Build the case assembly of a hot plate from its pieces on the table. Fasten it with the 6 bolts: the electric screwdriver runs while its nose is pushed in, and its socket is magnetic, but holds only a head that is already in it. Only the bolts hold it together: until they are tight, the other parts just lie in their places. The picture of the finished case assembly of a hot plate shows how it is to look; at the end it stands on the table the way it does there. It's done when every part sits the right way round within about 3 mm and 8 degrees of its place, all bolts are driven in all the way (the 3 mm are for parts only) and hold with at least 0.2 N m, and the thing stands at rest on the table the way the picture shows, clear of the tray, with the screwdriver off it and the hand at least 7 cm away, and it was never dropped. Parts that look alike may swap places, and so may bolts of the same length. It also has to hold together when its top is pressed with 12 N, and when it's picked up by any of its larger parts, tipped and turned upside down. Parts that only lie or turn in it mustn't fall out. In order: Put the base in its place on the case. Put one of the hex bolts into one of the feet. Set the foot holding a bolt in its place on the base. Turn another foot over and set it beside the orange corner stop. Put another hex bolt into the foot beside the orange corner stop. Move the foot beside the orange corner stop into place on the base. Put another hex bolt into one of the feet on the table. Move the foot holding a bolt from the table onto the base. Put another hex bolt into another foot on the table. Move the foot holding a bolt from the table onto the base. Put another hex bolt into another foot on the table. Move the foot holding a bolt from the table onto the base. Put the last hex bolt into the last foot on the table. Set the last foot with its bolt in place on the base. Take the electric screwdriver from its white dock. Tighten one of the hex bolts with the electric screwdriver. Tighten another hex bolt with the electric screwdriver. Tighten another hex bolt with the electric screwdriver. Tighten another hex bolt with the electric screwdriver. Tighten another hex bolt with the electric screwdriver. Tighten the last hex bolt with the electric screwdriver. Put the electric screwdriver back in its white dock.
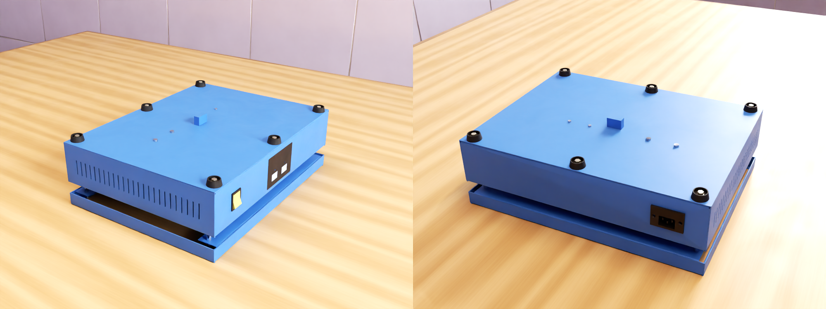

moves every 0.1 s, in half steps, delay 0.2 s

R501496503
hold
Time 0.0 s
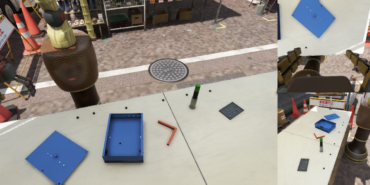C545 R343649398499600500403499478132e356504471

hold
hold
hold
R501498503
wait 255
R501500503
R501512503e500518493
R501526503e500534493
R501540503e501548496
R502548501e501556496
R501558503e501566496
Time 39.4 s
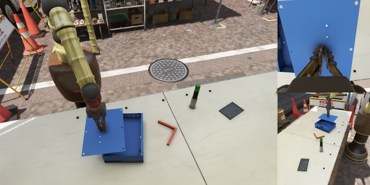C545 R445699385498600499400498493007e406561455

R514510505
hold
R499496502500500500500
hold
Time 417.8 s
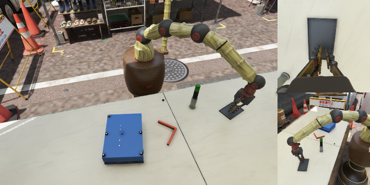C545 R652731433492599510561512421011e584615487

R514470512492500494500
R525482517487500491500
R526496518485500490500
R523502513488500489500
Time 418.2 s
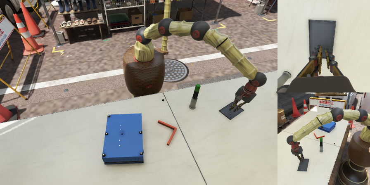C545 R653726433494600507561509421011e583611489

R513500506493500493500
hold
R499496502498500499500
hold
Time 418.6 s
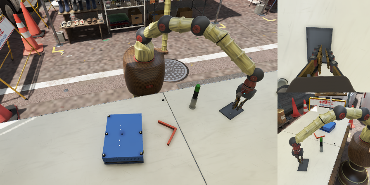C545 R658727436500600499561499421011e584607493

hold
hold
hold
hold
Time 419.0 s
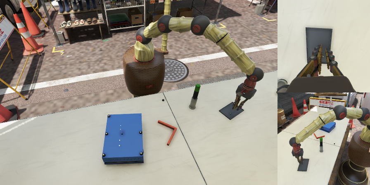C545 R658727436501600499561499421011e584606494

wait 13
R496496499500498500500
R494496498500494500500
R491498496500486500500
R486500495500478500500
R483504493500472500500
R477506491500466500500
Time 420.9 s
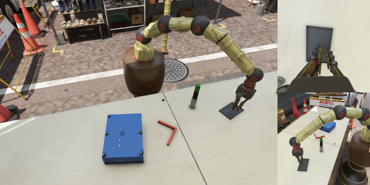C545 R657727435500600499566499425011e583606493

R475508490500460500500
R474508489498458499500
R476508489498460499500
R480508491500466500500
